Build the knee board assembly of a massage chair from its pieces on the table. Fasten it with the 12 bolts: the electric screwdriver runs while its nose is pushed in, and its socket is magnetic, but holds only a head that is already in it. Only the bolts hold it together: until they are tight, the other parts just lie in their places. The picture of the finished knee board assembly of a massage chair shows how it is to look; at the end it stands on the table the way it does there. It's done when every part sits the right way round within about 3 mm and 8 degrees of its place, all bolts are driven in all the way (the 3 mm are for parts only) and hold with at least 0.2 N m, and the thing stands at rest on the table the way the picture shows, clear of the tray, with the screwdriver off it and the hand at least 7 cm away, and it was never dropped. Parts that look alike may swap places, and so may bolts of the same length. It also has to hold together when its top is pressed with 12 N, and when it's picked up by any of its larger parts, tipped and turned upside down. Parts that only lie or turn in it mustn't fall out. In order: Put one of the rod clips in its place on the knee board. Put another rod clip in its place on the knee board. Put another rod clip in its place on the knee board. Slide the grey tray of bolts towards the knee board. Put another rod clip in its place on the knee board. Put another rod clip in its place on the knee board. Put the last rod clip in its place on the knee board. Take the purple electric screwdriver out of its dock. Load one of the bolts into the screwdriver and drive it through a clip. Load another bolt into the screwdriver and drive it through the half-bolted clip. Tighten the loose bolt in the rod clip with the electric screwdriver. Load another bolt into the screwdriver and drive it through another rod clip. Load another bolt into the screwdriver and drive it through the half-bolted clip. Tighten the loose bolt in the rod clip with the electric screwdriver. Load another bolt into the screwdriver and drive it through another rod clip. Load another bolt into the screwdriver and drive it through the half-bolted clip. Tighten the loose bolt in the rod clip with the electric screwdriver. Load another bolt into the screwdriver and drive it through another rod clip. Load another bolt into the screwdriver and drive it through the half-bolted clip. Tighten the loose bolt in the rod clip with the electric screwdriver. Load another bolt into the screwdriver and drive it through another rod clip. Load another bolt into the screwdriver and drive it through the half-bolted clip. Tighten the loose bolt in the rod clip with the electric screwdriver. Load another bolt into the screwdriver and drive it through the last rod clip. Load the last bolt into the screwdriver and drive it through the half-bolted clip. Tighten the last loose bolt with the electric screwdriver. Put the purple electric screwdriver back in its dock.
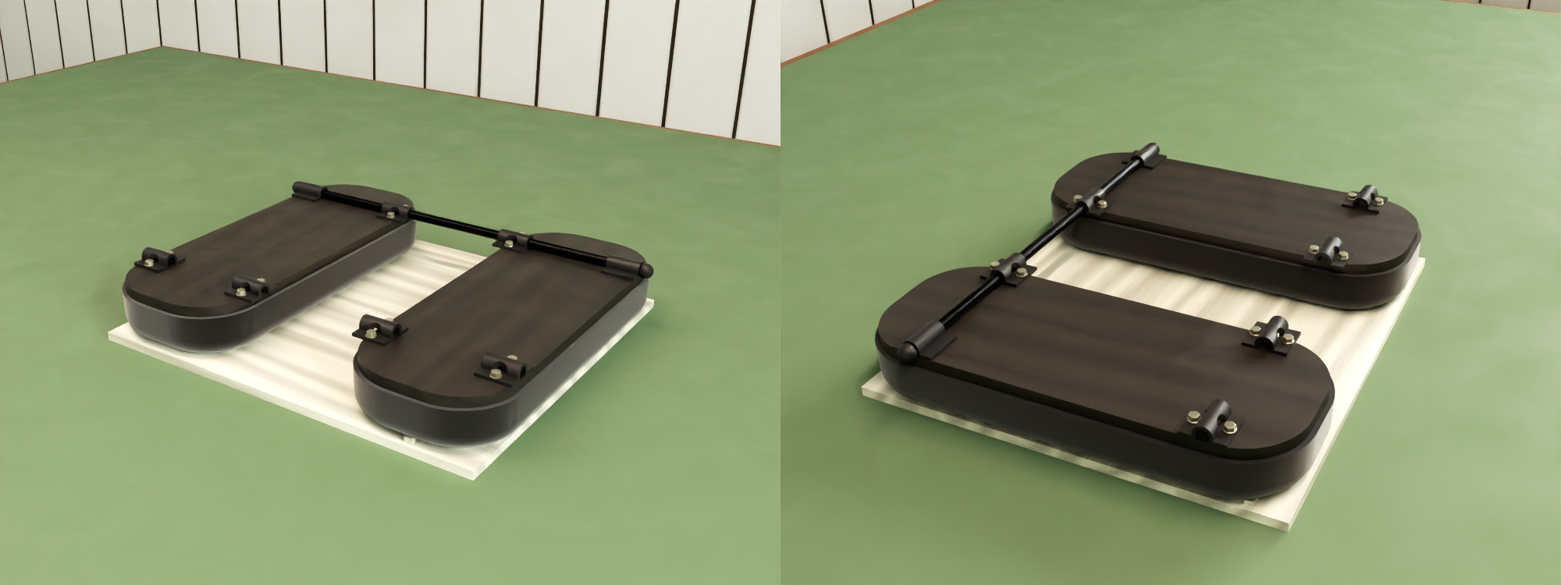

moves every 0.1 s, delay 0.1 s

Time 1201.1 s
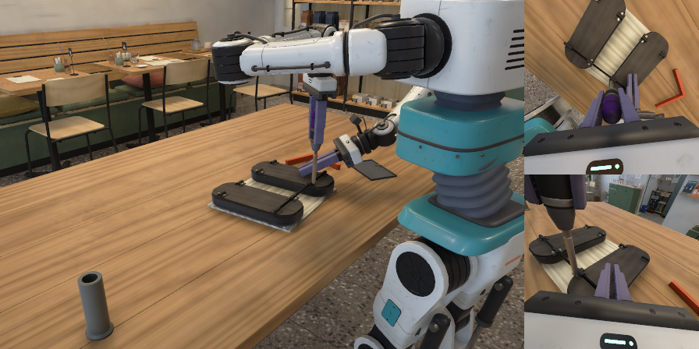C524 R527628546410544493492499600007e640557584 L535597527499600500477500597032e485535472

hold
hold
hold
hold
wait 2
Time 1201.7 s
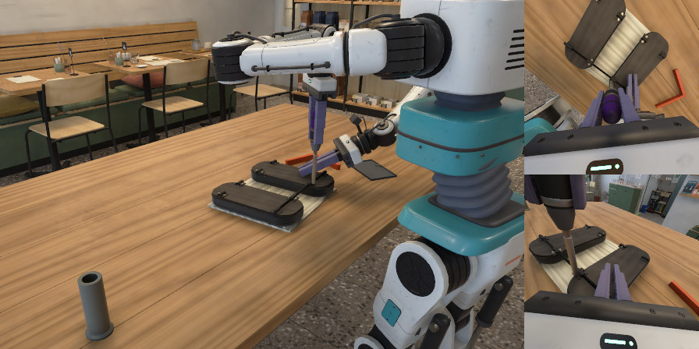C524 R527628546410544493492499600007e640557584 L535597527499600500477500597032e485535472

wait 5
L500500501
hold
L500500501
L500501501
